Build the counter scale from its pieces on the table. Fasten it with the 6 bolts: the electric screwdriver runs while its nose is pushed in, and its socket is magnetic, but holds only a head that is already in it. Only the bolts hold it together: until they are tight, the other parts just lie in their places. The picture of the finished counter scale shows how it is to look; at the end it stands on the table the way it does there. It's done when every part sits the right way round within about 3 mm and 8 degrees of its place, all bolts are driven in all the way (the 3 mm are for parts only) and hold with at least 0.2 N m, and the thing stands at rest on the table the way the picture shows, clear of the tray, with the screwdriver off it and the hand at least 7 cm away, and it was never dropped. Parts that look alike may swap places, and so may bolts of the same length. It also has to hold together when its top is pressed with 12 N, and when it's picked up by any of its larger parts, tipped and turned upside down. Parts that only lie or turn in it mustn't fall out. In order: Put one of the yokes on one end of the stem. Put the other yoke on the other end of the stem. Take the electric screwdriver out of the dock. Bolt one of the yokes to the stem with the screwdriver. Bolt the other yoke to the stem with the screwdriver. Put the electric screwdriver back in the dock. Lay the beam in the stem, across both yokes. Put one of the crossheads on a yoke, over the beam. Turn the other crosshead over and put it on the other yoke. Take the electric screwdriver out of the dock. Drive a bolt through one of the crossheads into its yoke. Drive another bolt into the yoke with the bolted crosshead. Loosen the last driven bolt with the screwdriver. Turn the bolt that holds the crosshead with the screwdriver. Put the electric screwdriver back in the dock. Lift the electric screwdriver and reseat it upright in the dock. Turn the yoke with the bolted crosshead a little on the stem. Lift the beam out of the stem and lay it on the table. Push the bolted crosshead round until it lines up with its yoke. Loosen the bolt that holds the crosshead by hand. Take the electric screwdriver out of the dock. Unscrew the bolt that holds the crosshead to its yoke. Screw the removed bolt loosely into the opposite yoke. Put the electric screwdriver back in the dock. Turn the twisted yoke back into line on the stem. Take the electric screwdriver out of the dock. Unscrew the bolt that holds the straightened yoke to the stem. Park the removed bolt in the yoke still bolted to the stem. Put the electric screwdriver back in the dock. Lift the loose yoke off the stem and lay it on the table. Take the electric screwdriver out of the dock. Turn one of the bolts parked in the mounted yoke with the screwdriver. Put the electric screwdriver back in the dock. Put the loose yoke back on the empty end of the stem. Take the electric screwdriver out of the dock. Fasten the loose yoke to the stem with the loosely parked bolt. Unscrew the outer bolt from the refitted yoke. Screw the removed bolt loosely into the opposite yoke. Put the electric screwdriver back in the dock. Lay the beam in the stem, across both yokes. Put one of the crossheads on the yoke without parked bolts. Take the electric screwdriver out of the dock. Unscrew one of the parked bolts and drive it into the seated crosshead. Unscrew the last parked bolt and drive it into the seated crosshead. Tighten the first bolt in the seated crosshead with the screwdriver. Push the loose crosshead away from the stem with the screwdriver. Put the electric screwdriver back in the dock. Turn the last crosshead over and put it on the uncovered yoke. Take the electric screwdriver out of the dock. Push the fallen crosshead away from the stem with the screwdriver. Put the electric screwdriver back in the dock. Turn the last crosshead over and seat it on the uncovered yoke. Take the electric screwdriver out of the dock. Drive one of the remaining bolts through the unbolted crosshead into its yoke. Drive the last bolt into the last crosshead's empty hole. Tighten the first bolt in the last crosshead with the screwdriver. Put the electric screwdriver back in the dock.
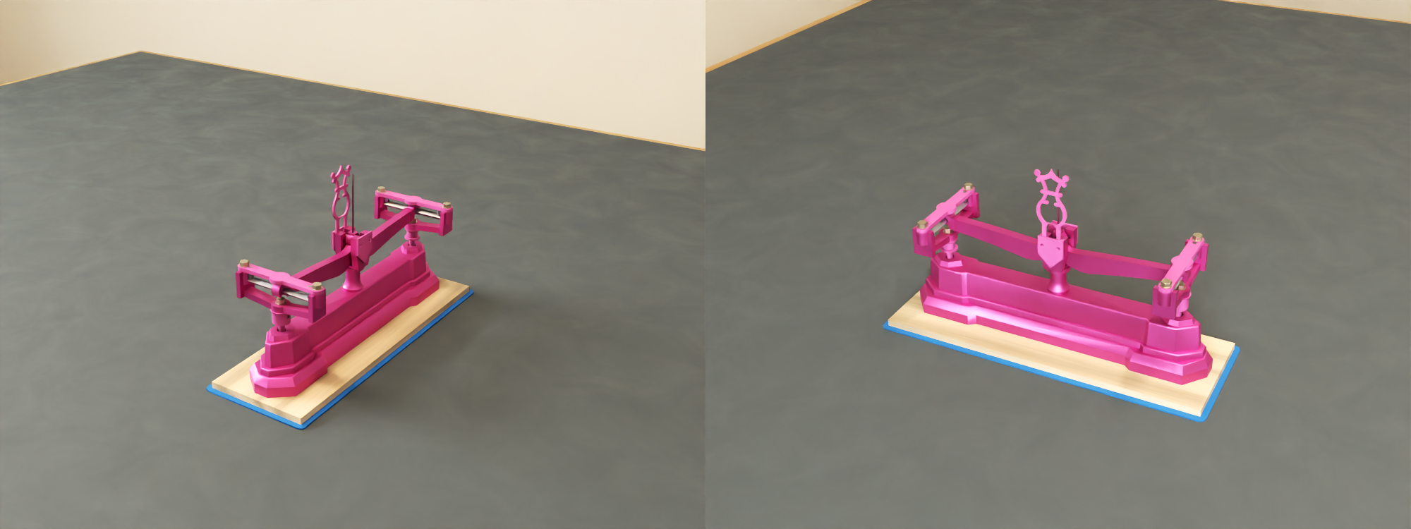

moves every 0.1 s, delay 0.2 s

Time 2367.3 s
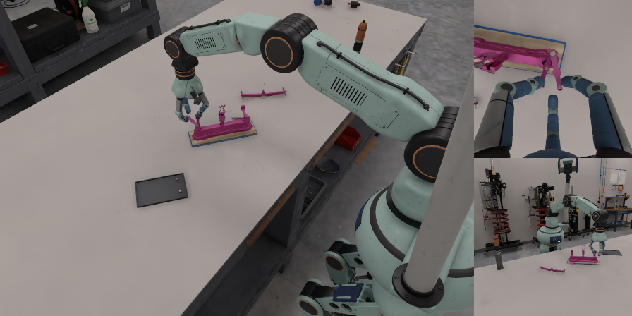C546 R459692477500600500400500506032t500476646i521512647m480512646e527603430

R500501501500501500500
hold
R500501501500501500500
hold
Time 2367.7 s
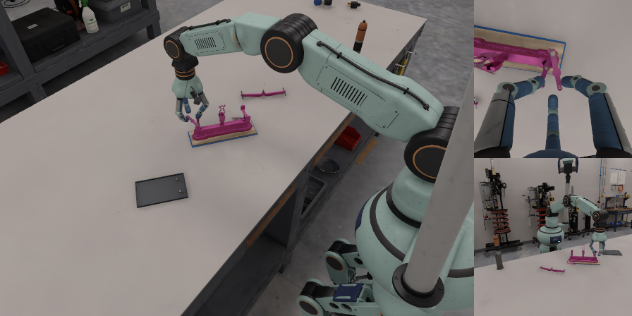C546 R459692477500600500400500507032t500476647i521512647m480512646e527603430

Ri501500500
hold
hold
Ri499500500
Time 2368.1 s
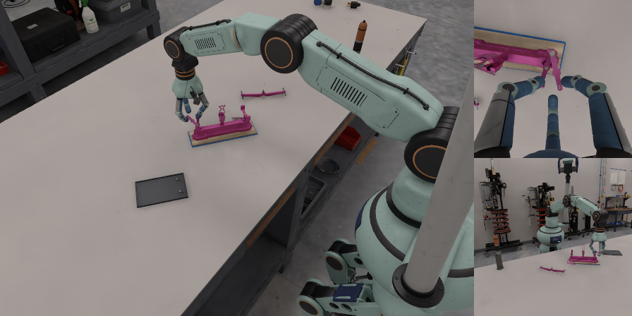C546 R459692477501600500400501508032t500476647i521512647m480512646e527603430

Ri499500500
Rt500500499
hold
hold
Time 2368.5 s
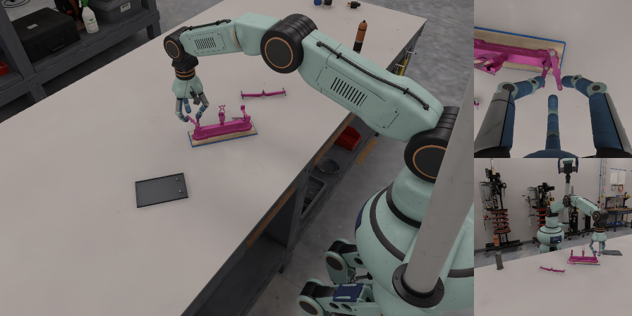C546 R459692477501600500400501508032t500476647i521512647m480512646e527603430

hold
hold
hold
hold
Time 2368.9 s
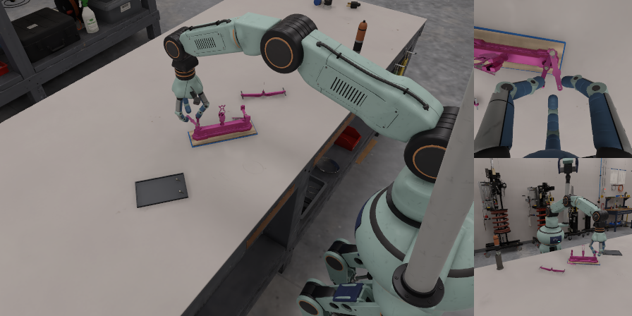C546 R459692477501600500400500508032t500476646i521512647m480512646e527604430

Rt500501501
hold
hold
hold
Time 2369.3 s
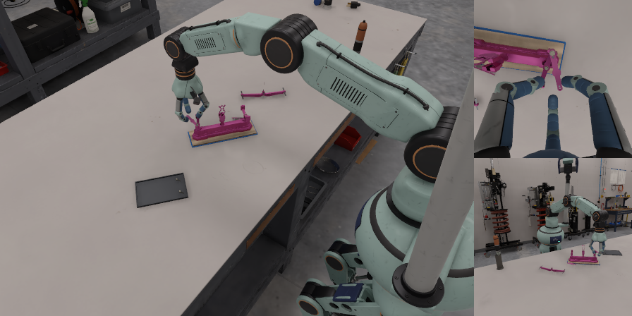C546 R459692477501600500400500508032t500476647i521512647m480512646e527603430

hold
hold
hold
hold
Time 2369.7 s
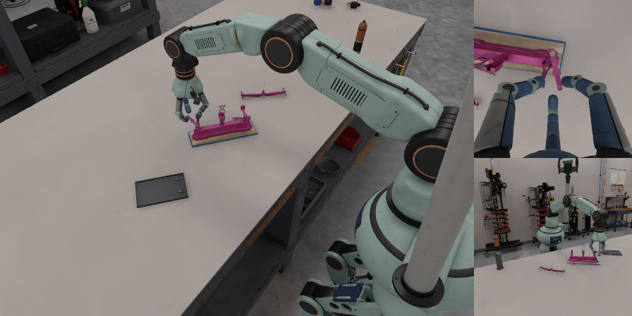C546 R459692477501600500400501508032t500476647i521512647m480512646e527603430

hold
Rt500500499
R501501501500501501500
hold
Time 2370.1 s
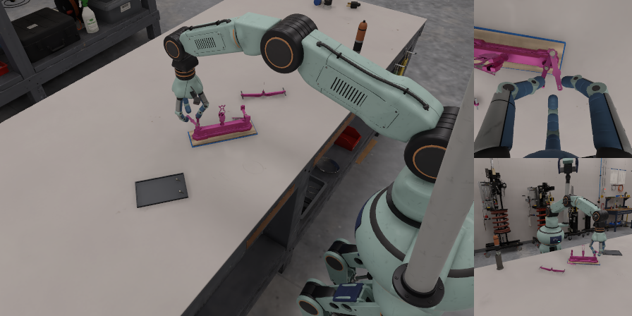C546 R459692477501600500400501508032t500476647i521512647m480512646e527603430

R500500501500501500500
R500500501500501500500
R500501501500501500500
hold
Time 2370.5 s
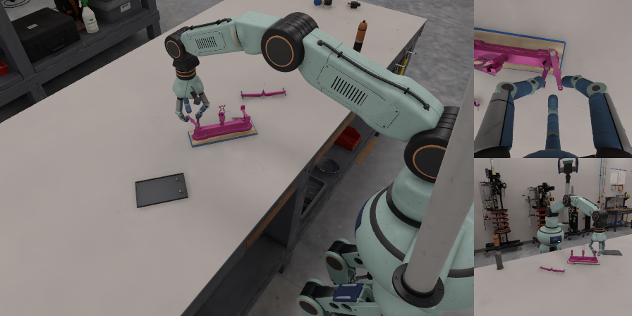C546 R459692477500600500400500509032t500476646i521512647m480512646e527603430

Rt500500501
hold
hold
hold
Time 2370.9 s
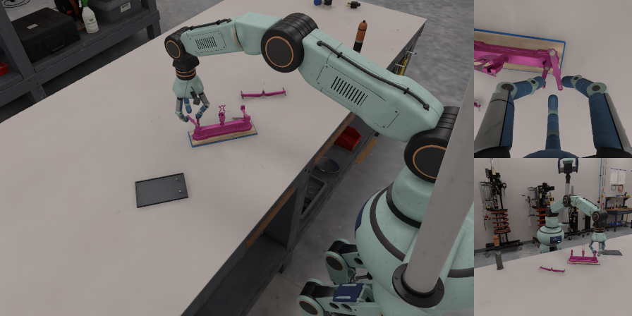C546 R459692478500600500401500510032t500476646i521512647m480512646e527603430

hold
hold
hold
hold
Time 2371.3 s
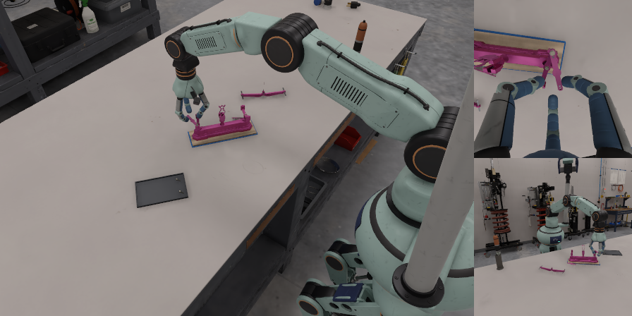C546 R459692478500600500401500510032t500476647i521512647m480512646e527603430

hold
Rt500501499
hold
hold
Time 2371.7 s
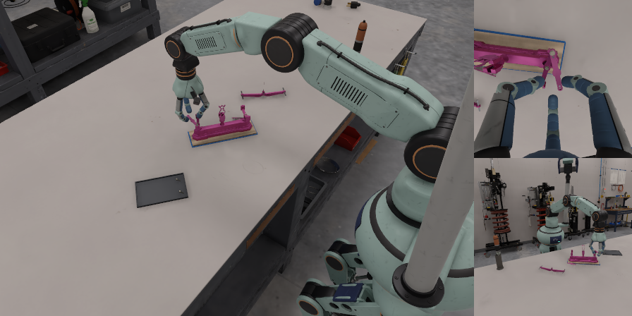C546 R459692478500600500401500510032t500476647i521512647m480512646e527603430

hold
hold
Rt500501500
hold
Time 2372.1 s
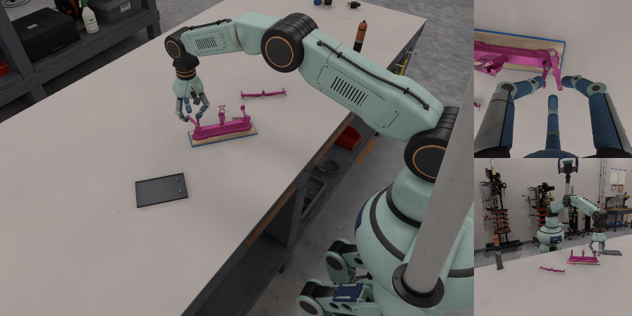C546 R459692478500600500401500510032t500476646i521512647m480512646e527603430

hold
hold
hold
hold
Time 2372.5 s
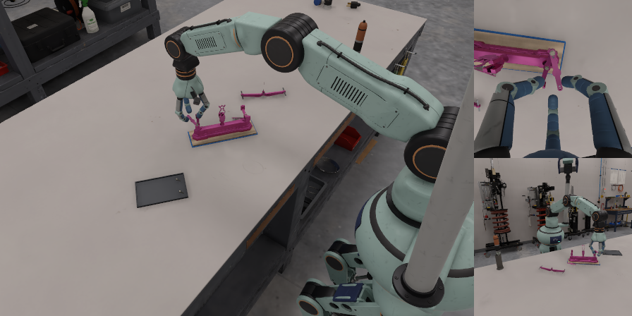C546 R459692478500600500401500510032t500476646i521512647m480512646e527603430

R500500501500501500500
hold
R501500500500501500500
hold
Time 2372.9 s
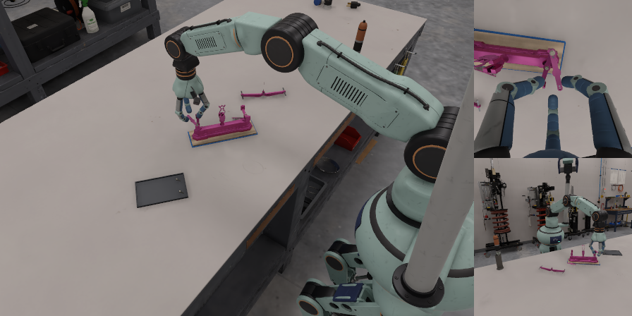C546 R459692478500600500401500511032t500476647i521512647m480512646e527603430

hold
hold
hold
hold
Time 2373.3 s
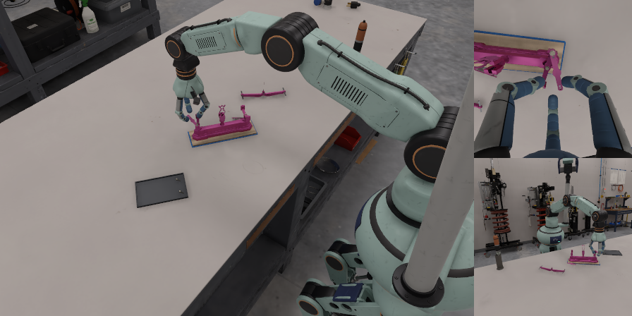C546 R459692478500600500401500512032t500476646i521512647m480512646e528603430

hold
hold
hold
hold
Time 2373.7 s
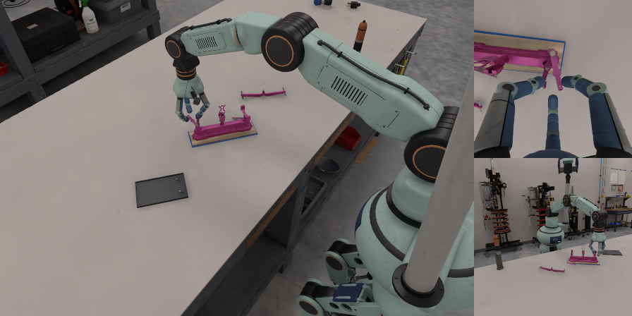C546 R459692478500600500401500512032t500476646i521512647m480512646e528603430

hold
Ri500499499
hold
hold
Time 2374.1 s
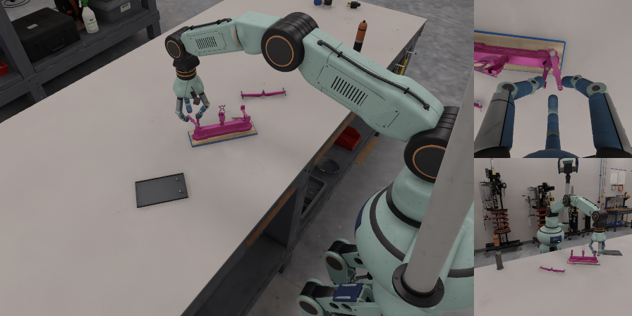C546 R459692478500600500401500512032t500476646i521512647m480512646e528603430

Ri500499500
hold
hold
Rt500500501
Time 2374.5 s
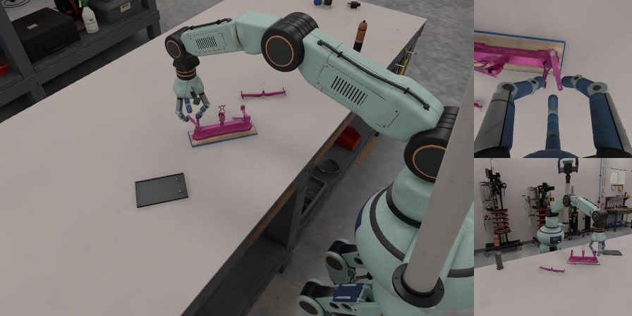C546 R459692478500600500401500512032t500476646i521512646m480512646e528603430

hold
Ri499500500
hold
Rt500500499
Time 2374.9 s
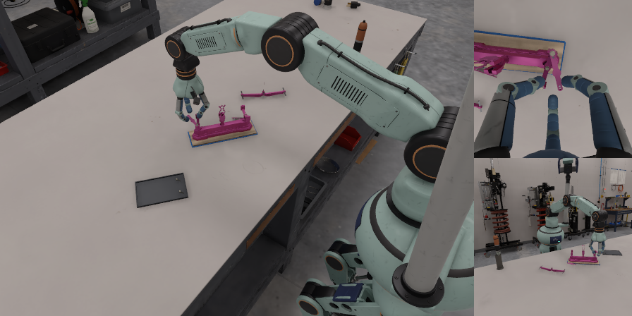C546 R460692478500600500401500512032t500476647i521512646m480512646e528603430

R500501501500501500500
hold
R501500500500501500500
R501500500500501500500
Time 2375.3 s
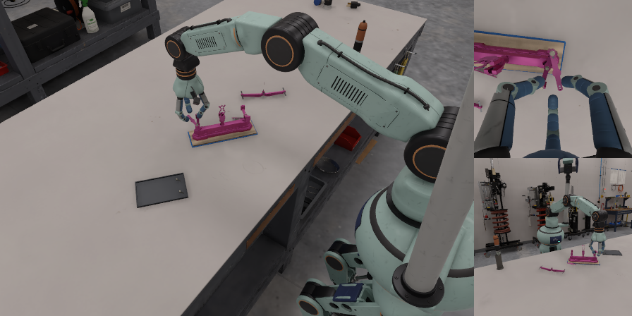C546 R460692478500600500401500513032t500476647i521512646m480512646e527603430

R500500501500501500500
hold
R500500500
hold
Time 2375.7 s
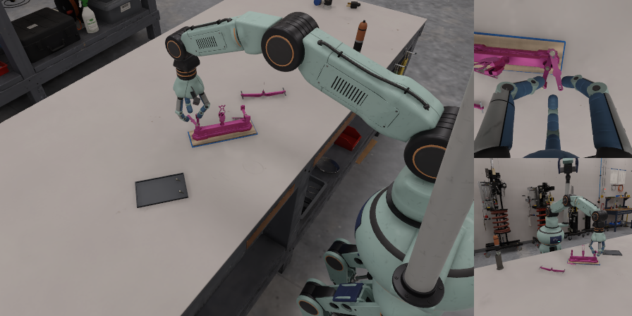C546 R460692478500600500401500514032t500476646i521512646m480512646e528603430

hold
hold
hold
hold
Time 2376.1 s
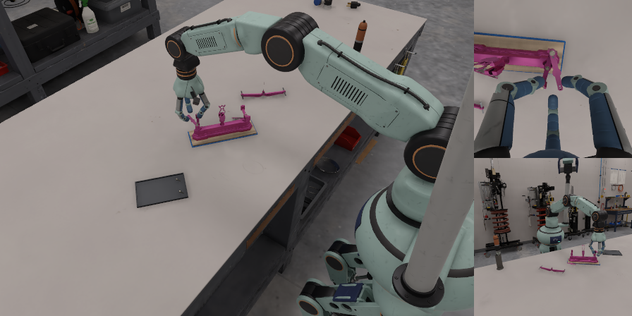C546 R460692478500600500401500514032t500476647i521512646m480512646e528603430

hold
hold
hold
hold
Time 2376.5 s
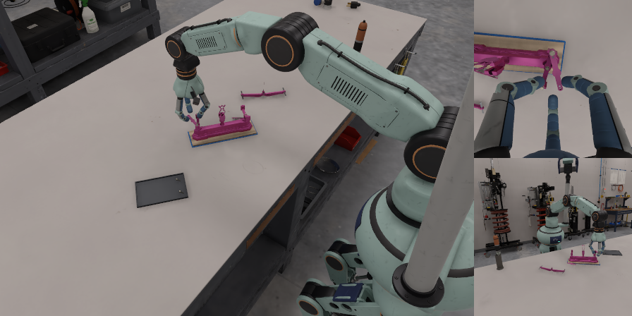C546 R460692478500600500401500514032t500476647i521512646m480512646e528603430

hold
hold
hold
hold
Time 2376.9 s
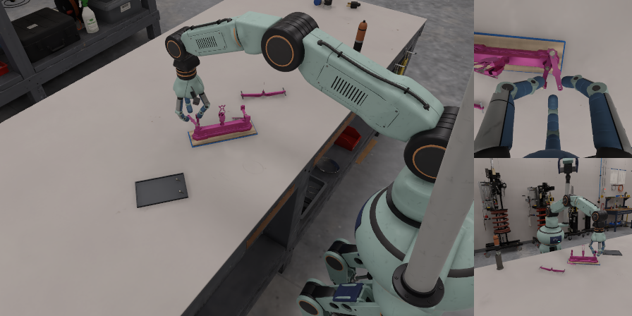C546 R460692478500600500401500514032t500476646i521512646m480512646e528603430

hold
hold
hold
Rt500501500
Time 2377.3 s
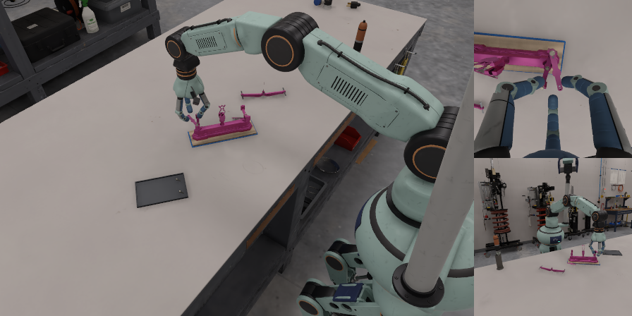C546 R460692478500600500401500514032t500476646i521512646m480512646e528603430

hold
hold
hold
hold
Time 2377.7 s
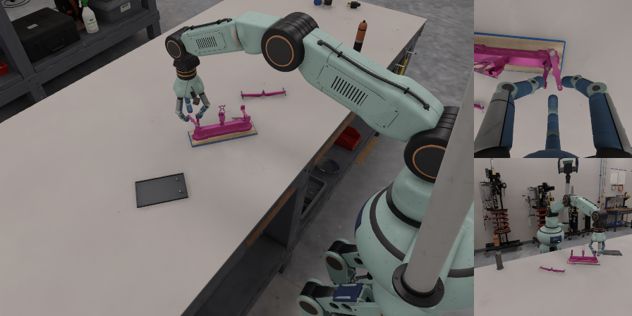C546 R460692478500600500401500514032t500476647i521512646m480512646e528603430

hold
hold
hold
hold
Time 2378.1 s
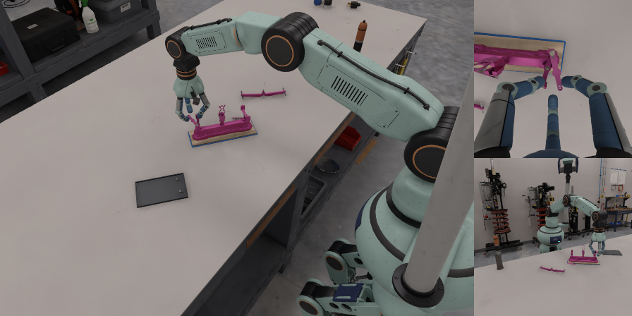C546 R460692478500600500401500514032t500476647i521512646m480512646e528603430

hold
hold
hold
hold
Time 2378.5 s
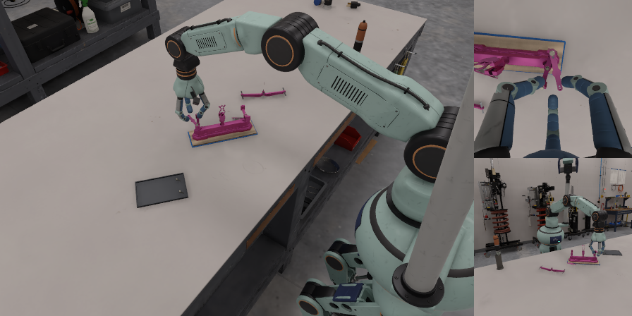C546 R460692478500600500401500514032t500476647i521512646m480512646e528603430

hold
hold
hold
hold
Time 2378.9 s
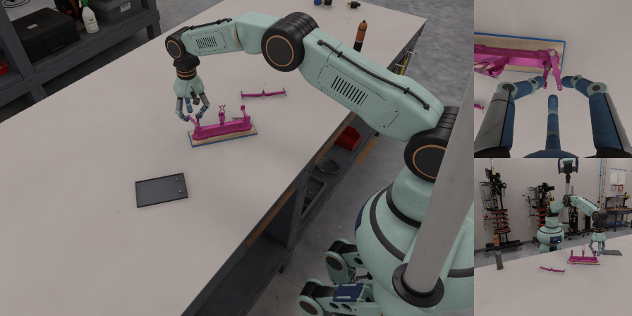C546 R460692478500600500401500514032t500476647i521512646m480512646e528603430

hold
hold
hold
hold
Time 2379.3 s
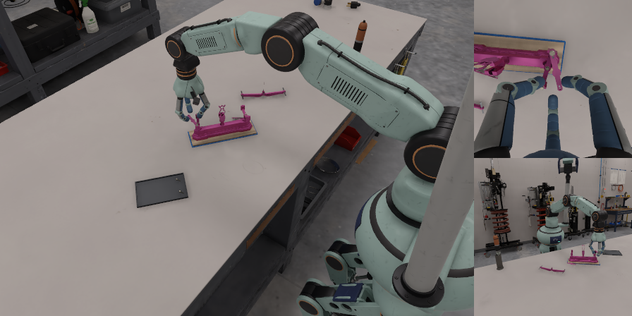C546 R460692478500600500401500514032t500476647i521512646m480512646e528603430

hold
hold
hold
Rt500500499
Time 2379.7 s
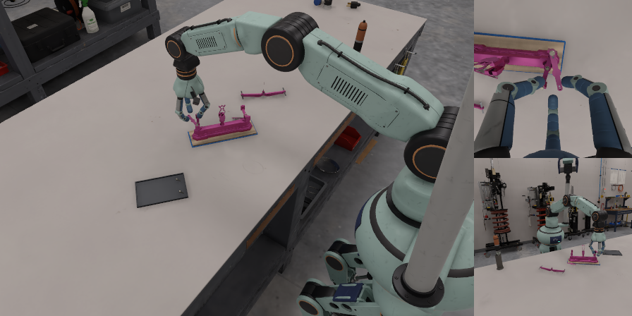C546 R460692478500600500401500514032t500476647i521512646m480512646e528603430

Rt500500499
Rt500499500
Rt500500501
hold
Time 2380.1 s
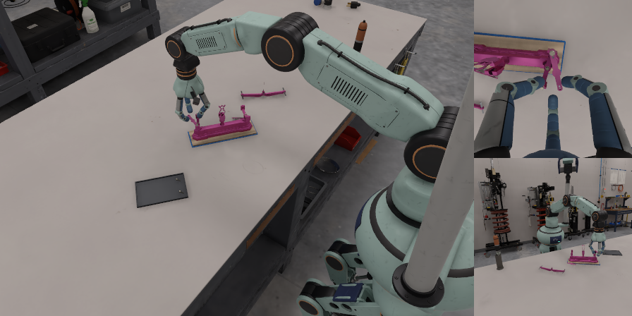C546 R460692478500600500401500514032t500476646i521512646m480512646e528603430

hold
R499500499500498500500
R498500499500495500500
R497500498500492500500
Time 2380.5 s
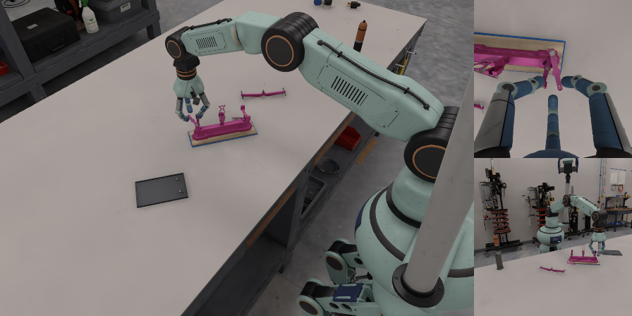C546 R460692478500600500401500514032t500476647i521512646m480512646e528603430

R496500498500490500500t500501499
R495500498500490500500
R495500497500489500500t500502499
R495500497500489500500
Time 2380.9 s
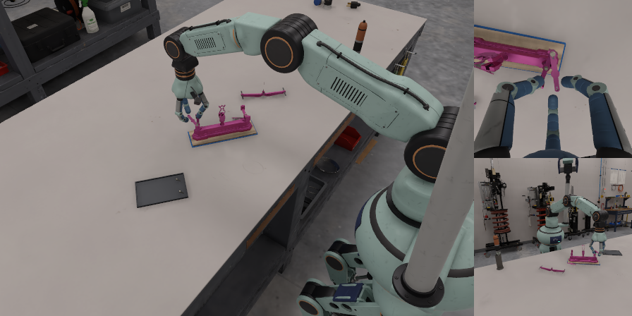C546 R458692477500600500400500501032t500475647i521512646m480512646e527604430

R496500498500490500500
R496501498500489500500
R496501497500489500500
R496500496500489500500
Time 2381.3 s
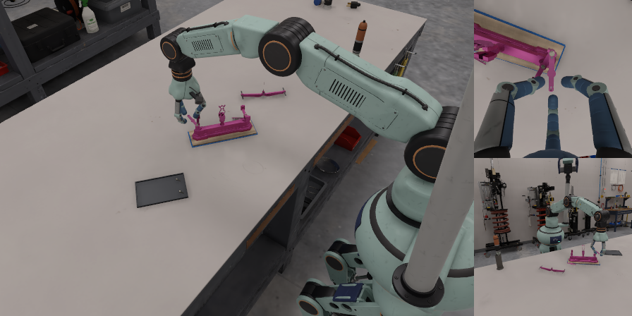C546 R456692476500600500401500485031t500477646i521512646m480512646e526606429

R496500495500488500500t500499500
R496500495500487500500
R496500495500486500500
R496500494500486500500t500501500
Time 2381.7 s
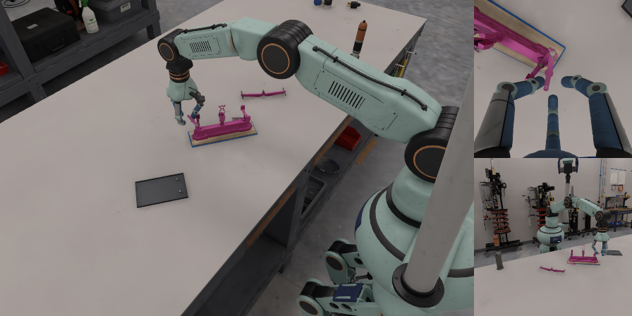C546 R455692474500600500405500470032t500476646i521512646m480512646e525606428

R496500494500486500500
R496500494500487500500
R497500494500487500500
R497500495500489500500t500501500
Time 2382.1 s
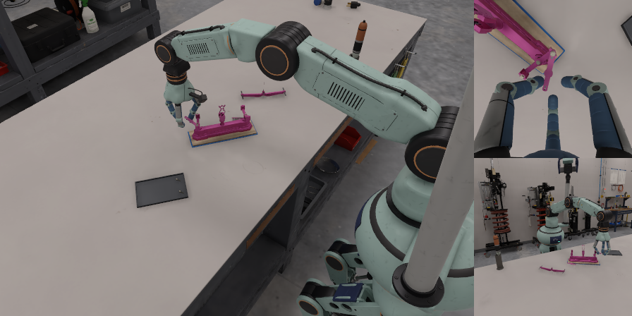C546 R453692472500600500413500450032t500475647i521512646m480512646e524606427

R498500497500493500500
hold
R499500499500499501500
Rt500502499
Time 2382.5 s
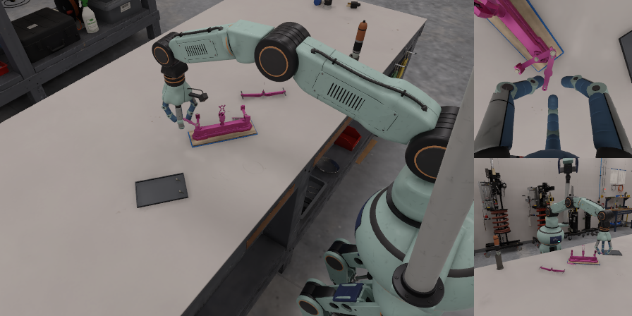C546 R452692470500600500423500437032t500475647i521512646m480512646e524606426

R500500499500500500500t500503499
hold
Rt500504499
hold
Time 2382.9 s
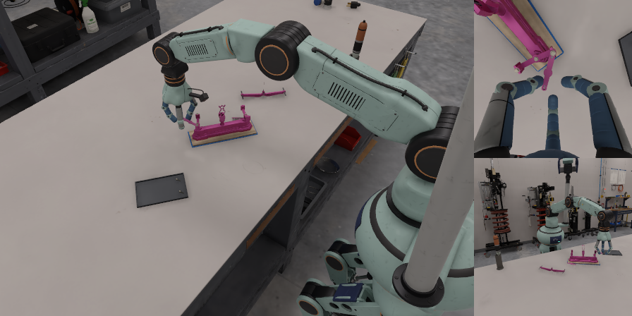C546 R452692469500600500423500436033t500475647i521512646m480512646e524606426

hold
R500500501500502500500t500504499
R500500502500505500500
R501500503500508500500t500504499
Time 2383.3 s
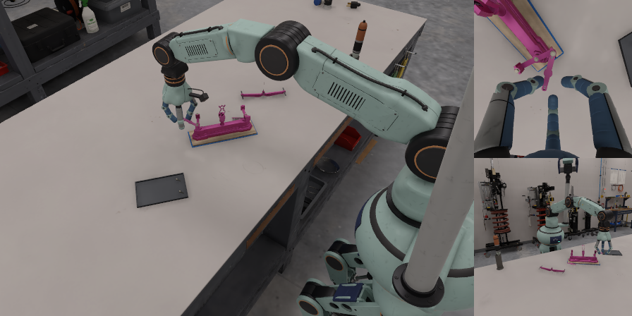C546 R452692470500600500423500436032t500475647i521512646m480512646e524606426

R502500504500510500500
R503500505500510500500
R503500505500511500500
R503500505500511500500t500498500
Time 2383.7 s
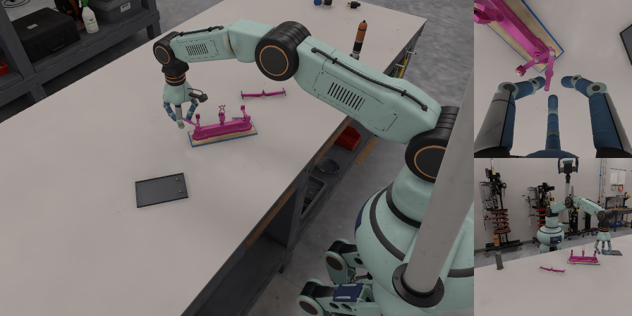C546 R453692471500600500416500446030t500478646i521512646m480512646e524606427

R503500505500511500500
R503500504500511500500t500497500
R503501504500510500500
R503500504500508500500
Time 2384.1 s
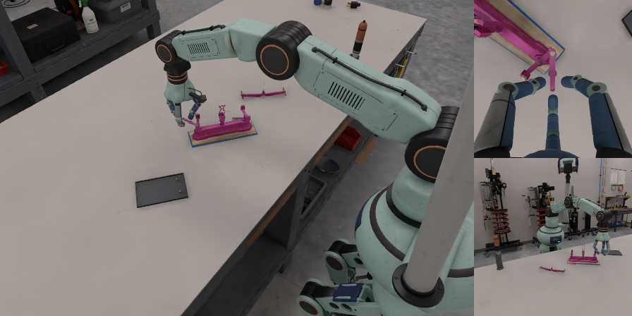C546 R454692473500600500408500461031t500477646i521512646m480512646e525606428

R502500503500507500500
R501500501
hold
hold
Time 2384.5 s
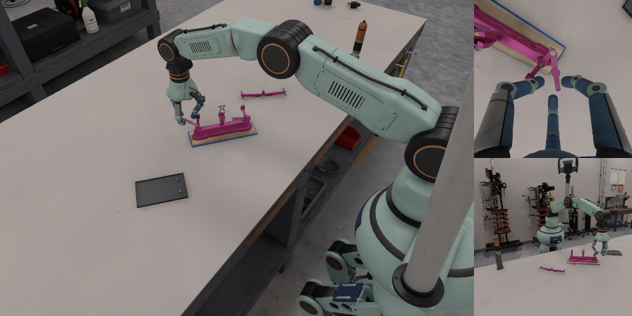C546 R455692475500600500404500473032t500476646i521512646m480512646e525606428

hold
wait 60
R500500499500498500500
R499499499500496500500
R498499498500494500500
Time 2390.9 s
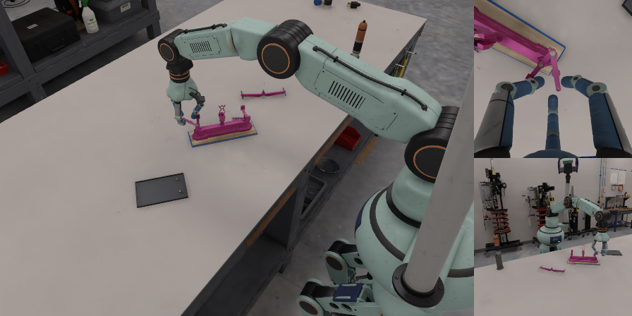C546 R455692474500600500404500472032t500476646i521512646m480512646e525606428

R498500498500494500500
R498499498500494500500
R499495499500496500500
R499490499500498500500
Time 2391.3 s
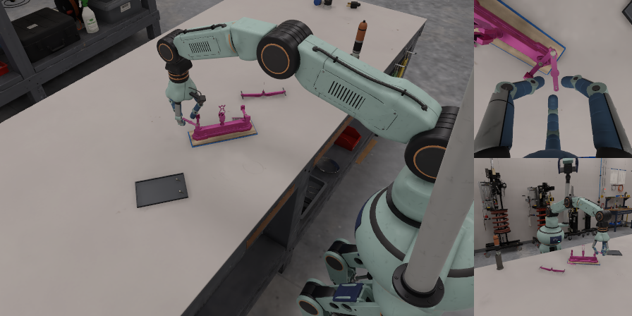C546 R454692474500600500407500464032t500476646i521512646m480512646e525606428

R500487500500500500500
R500485500500502500500
R502487501500506500500t500499500i502501500m498501500
R504492501500512500500
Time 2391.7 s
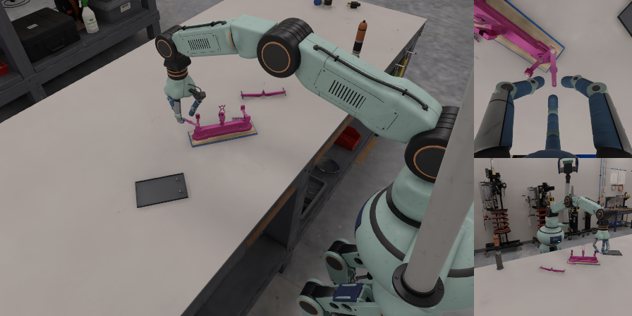C546 R454688473500600500407500462032t500476646i521512646m480512646e525603427

R505497501500516500500t500497500i503501500m497502500
R505500500500518500500i502501500m498501500
R505501500500516500500i502501500m498501500
R504500500499512500500
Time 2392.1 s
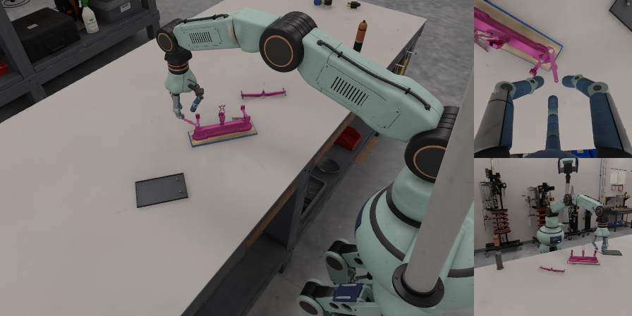C546 R456685474500600501402500481037t500474646i523513646m477513646e527600427

R502500500499508500500
hold
R500500500
hold
